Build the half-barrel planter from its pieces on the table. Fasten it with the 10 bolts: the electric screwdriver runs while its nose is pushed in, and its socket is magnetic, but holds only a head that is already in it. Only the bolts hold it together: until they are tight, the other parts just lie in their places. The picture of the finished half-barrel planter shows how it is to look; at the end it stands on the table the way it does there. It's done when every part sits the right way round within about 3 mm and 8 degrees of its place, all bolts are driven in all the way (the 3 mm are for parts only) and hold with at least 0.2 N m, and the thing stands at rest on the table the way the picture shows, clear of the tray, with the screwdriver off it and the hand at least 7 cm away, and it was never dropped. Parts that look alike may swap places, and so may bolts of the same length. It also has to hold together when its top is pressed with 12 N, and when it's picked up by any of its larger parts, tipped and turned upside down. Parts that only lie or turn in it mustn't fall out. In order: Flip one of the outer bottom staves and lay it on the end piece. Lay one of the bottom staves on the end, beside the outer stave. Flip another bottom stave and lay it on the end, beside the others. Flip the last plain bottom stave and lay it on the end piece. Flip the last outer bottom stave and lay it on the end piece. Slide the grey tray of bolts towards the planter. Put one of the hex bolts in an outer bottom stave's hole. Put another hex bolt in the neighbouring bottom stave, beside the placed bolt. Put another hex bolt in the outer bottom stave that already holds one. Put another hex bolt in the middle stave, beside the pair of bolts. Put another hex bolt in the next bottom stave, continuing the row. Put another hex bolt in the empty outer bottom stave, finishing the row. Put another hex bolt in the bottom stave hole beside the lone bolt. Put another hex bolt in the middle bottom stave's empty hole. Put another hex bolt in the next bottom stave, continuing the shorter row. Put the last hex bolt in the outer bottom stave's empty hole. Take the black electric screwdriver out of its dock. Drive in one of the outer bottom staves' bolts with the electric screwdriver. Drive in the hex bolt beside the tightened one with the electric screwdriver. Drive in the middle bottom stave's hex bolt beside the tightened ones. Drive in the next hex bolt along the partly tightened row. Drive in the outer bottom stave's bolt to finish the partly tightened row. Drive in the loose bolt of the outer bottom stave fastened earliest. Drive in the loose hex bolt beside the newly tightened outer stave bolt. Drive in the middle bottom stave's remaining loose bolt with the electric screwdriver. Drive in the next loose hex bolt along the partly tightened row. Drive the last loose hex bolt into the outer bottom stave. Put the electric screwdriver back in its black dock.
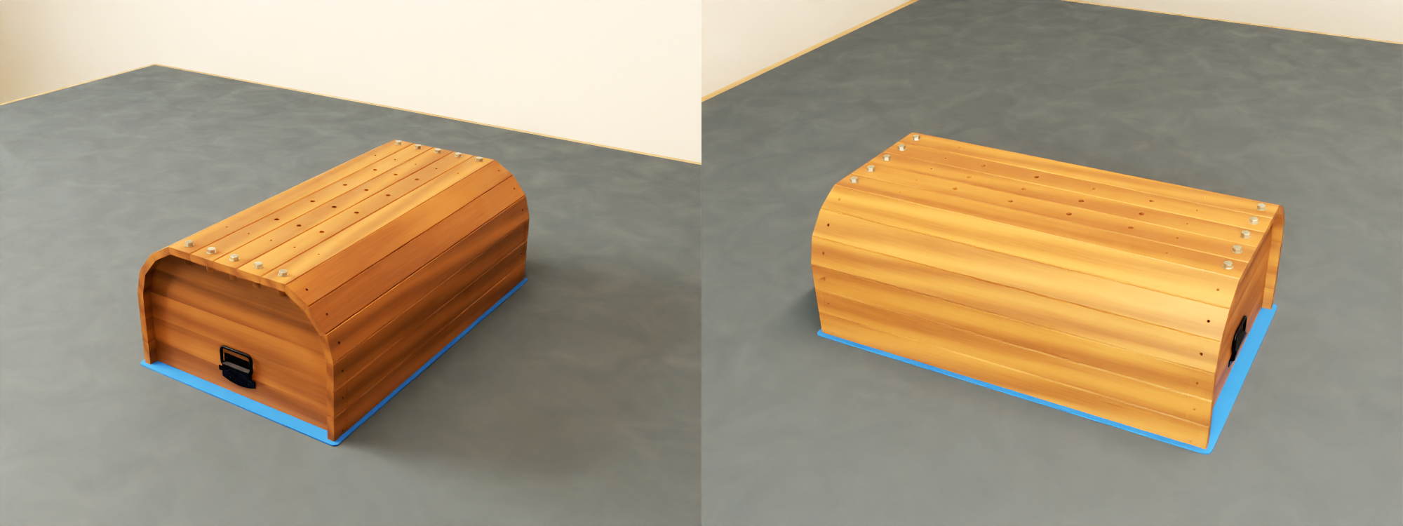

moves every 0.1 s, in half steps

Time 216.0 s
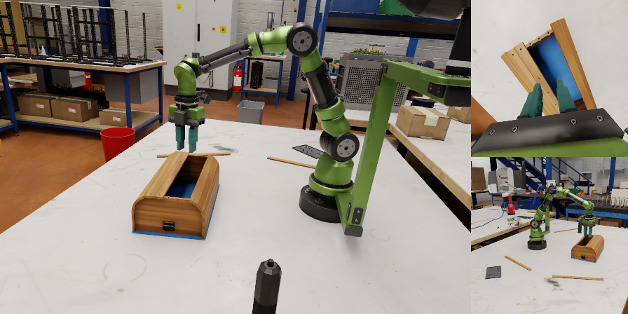C522 R469583472500600499592499460037e541500459

R560494590500538500500
R564498588500536500500
R564500590502534498500
R566502586500530498500
R568502582500528500500
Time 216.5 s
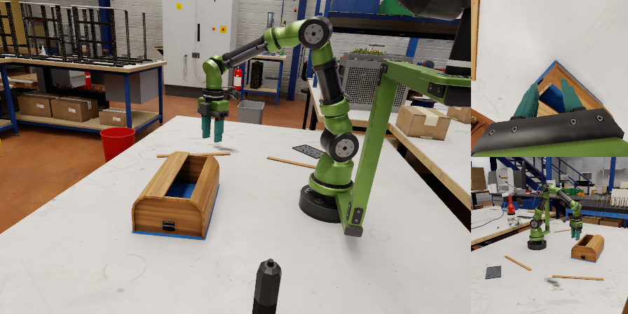C522 R487582496500600499573499432044e551495465

R570504578502528500500
R572508574502528498500
R576512572500528498500
R582514568500528500500
R586514566500528500500
